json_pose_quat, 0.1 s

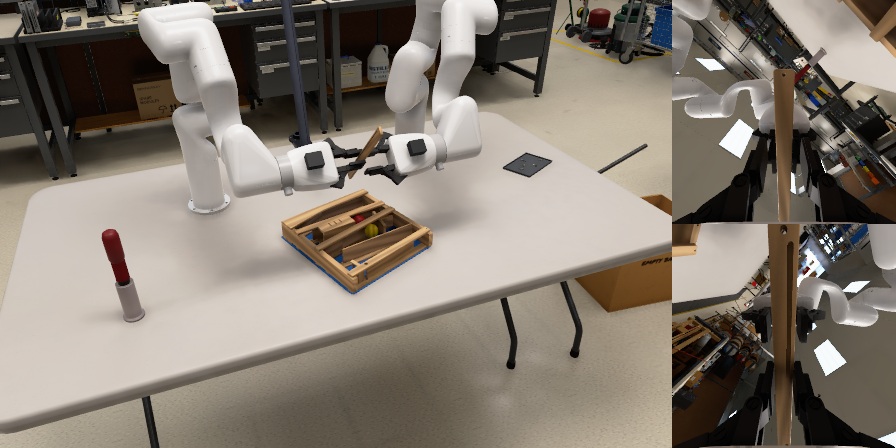R 484 -21 278, -1 100 0, -71 0 71, 19. L 453 41 248, -1 -100 0, 71 0 -70, 35. Camera 1566 -414 833, -81 26 -53, 33 94 -4
{"right": {"position": [0.484, -0.021, 0.278], "rotation": [0.268, -0.273, 0.653, 0.653], "gripper": 0.019}, "left": {"position": [0.453, 0.041, 0.248], "rotation": [0.270, 0.274, 0.652, -0.653], "gripper": 0.035}}

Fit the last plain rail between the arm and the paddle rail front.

{"right": {"gripper": 0.009}, "left": {"position": [0.453, 0.027, 0.249], "rotation": [0.271, 0.275, 0.654, -0.651]}}
